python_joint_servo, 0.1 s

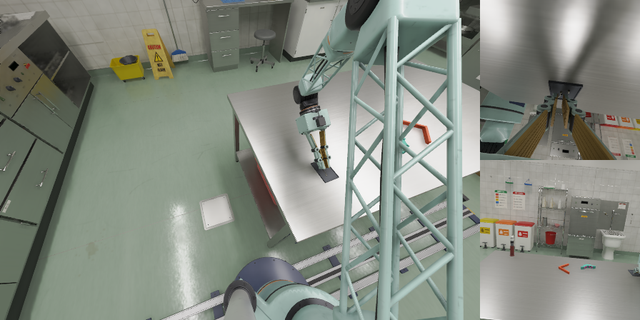R joints -31 55 94 -21 84 167, 598 198 37, -45 -69 -57, 84 -54 0, 13. Torso joints 8. Base. Head 38 56. Camera 36 254 666, 44 35 -83, 62 -79 0
arm.servo_j([-0.541, 0.966, 1.635, -0.372, 1.472, 2.908])
arm.gripper.move(0.013)
torso.move(0.008)
base.move(0.000, 0.000, 0.000)
head.move(0.666, 0.974)

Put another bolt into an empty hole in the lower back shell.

arm.servo_j([-0.541, 0.968, 1.640, -0.373, 1.460, 2.910])
